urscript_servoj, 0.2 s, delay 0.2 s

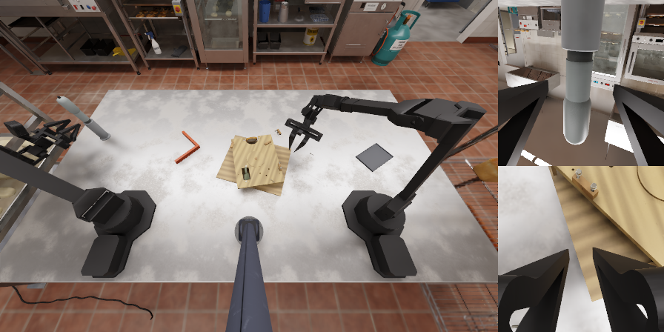R joints 32 18 101 30 75 -128, 328 -189 834, -41 32 -86, 54 84 6, 20. L joints -65 29 110 91 91 41, 411 746 897, 91 -41 2, 41 91 0, 56. Head 0 60. Camera -93 0 1412, 50 0 -87, 0 -100 0
servoj([0.5529, 0.3182, 1.7615, 0.5259, 1.3085, -2.2401]) # right
rq_move(176) # right
servoj([-1.1395, 0.5127, 1.9155, 1.5907, 1.5801, 0.7137]) # left
rq_move(37) # left
set_head([0.0006, 1.0462])

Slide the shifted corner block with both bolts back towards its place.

servoj([0.6973, 0.2757, 1.7615, 0.3714, 1.2741, -2.2481]) # right
servoj([-1.1533, 0.5123, 1.9164, 1.5772, 1.5917, 0.7137]) # left
